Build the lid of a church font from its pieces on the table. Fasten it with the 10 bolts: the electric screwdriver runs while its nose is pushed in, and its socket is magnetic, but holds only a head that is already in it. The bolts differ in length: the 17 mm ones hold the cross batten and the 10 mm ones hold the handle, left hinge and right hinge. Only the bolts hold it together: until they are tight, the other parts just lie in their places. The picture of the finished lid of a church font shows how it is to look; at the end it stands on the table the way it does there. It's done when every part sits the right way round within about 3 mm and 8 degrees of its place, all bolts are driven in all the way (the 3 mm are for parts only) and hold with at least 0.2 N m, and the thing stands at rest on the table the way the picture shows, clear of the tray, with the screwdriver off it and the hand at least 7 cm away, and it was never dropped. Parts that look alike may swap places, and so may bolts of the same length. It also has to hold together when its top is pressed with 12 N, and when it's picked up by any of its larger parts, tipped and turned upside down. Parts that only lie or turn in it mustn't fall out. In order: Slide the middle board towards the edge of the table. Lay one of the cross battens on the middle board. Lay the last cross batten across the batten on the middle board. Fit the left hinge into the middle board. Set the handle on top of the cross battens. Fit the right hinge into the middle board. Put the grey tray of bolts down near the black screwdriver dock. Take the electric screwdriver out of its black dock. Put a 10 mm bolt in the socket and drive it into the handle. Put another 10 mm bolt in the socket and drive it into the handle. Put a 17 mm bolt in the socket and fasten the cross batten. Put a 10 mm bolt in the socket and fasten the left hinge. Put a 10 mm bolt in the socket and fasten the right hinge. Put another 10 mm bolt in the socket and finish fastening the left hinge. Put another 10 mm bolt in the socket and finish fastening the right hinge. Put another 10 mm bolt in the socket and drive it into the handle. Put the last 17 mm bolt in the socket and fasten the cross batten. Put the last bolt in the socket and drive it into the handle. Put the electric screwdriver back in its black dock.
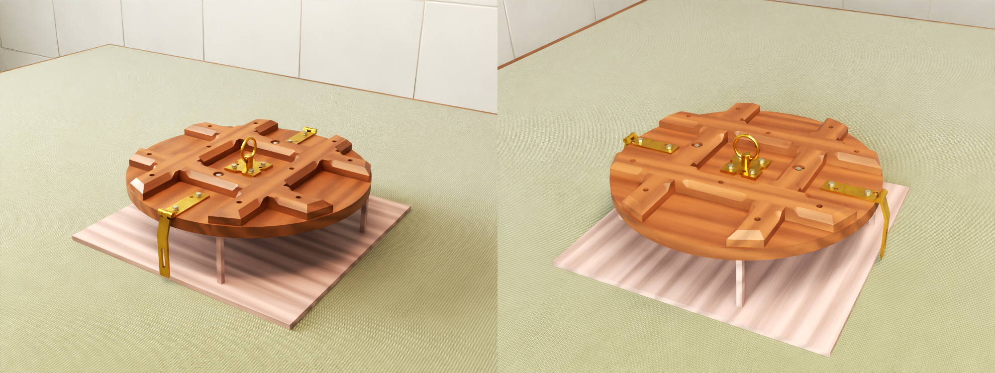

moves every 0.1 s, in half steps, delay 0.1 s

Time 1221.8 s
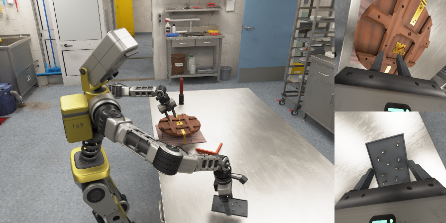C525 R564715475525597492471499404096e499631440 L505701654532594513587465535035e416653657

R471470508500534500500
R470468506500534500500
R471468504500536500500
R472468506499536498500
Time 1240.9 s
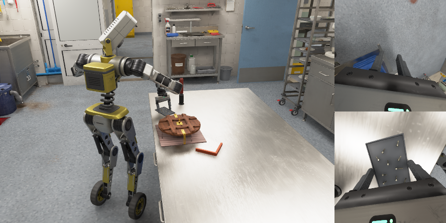C525 R491730749515597479419500441096e511661696 L383701838513594531538466586035e317653778

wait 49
E507499
E527493
E550487
E563483
E555486
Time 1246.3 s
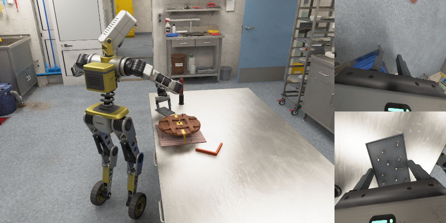C525 R491730749515597479419500441096e511661696 L383701838513594531538466586035e317653778

hold
hold
hold
hold
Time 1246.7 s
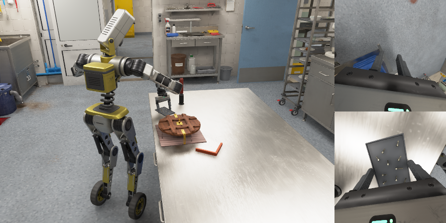C525 R491730749515597479419500441096e511661696 L383701838513594531538466586035e317653778

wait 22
R498500499500500500514
hold
hold
hold
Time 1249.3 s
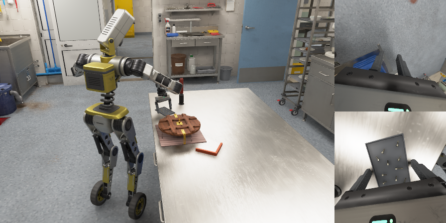C525 R491730748515597479419500441110e511661696 L383701838513594531538466586035e317653778

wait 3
R499490502
R498474503
R499448504500498500500
R501424506499494502496
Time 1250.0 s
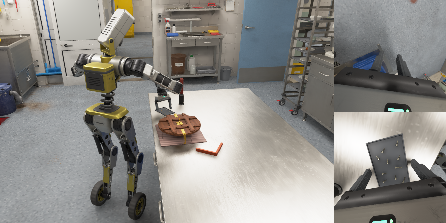C525 R490728749515597479419500441110e511660696 L383701838513594531538466586035e317653778

R511410505499482504500
R523404502497466508496e529450494
R536406499495454511500
R543412499495448514496
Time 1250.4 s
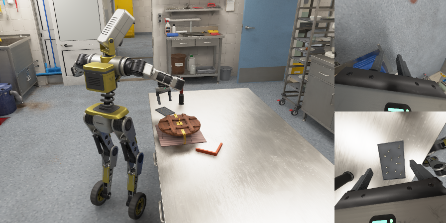C525 R493709750515597480428497430103e516652695 L383701838513594531538466586035e317653778

R543424502495446514500
R539436504495444514496
R538444505495442514500
R539450508496442512496
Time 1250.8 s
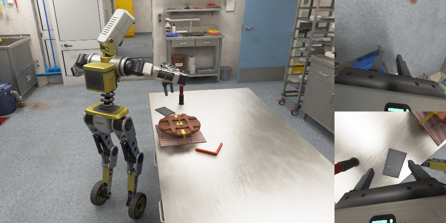C525 R501693750513598483462489408095e521643692 L383701838513594531538466586035e317653778

R538458513496442512500
R535464516496442512496
R533470516497442510500
R531474515499442509496
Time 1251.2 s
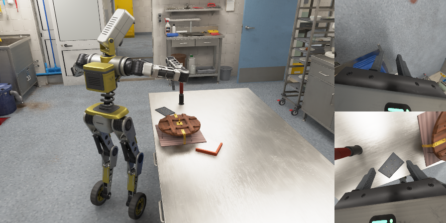C525 R510682753510598486511485402087e523637691 L383701838513594531538466586035e317653778

R530476517500442510500
R529478521499442512496
R528480523499442509500e502482511
R524484525500440507495
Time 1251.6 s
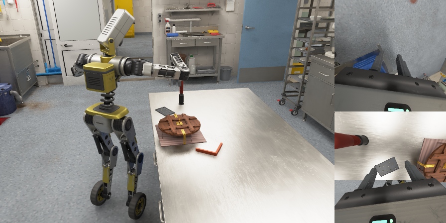C525 R516678756508599489548486413079e523634692 L383701838513594531538466586035e317653778

R521484525500440507500
R519484529500442507496
R519486531500442507500
R515486533500440507500
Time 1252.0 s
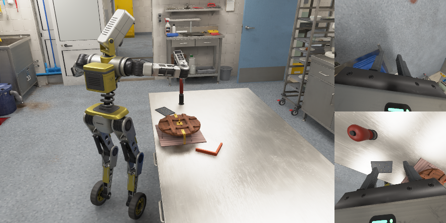C525 R521674762506599492581490442070e523632695 L383700838513594532538466586035e317653779

R514486535502440507500
R513486537502442507497
R510486537501442506500
R508488540502440504500
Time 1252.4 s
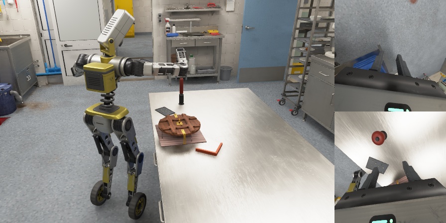C525 R524671769503600495598496482067e521630701 L383701838513594532538466586035e317653779

R504488542504440505500
R503486544504440505500e484480535
R501484546503442502500
R501484546503446502500
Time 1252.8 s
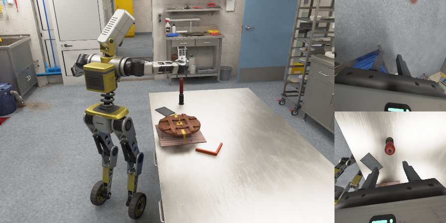C525 R525668778501600497596500527067e518627709 L383700838513594531538466586035e317653778

R500490537503456502500
R500492524502470501500
R501496513503484500500
hold
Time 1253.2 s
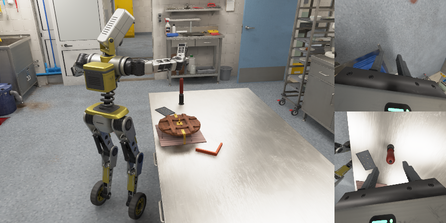C525 R525666786499600499583501556067e514624717 L383701838513594531538466586035e317653778

R500500500500500500500
hold
hold
hold
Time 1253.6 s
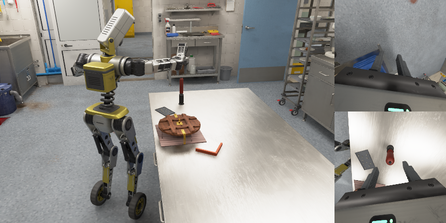C525 R525665787500600500582500558067e513624717 L383701838513594531538466586035e317653778

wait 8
R500508500
R500518500
R500534500
R502548501
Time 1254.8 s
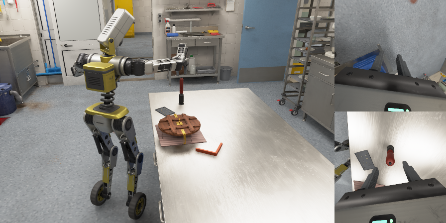C525 R525668787500600500582500558067e513625717 L383701838513594531538466586035e317653778

R500558500
R499562502
R498558499
R498550499
